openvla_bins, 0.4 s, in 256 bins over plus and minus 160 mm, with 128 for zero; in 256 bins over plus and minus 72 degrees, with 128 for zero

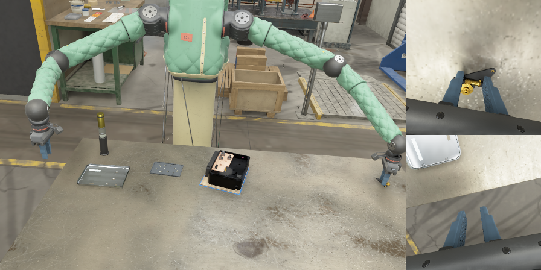R -662 79 1496, -5 86 51, -5 51 -86, 24. L 882 222 1724, -6 86 51, 27 -48 84, 32. Base. Camera 1041, 5 -86 -51

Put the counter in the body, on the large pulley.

128 128 128 128 128 128 56 126 120 124 128 126 127 2 128 128 128
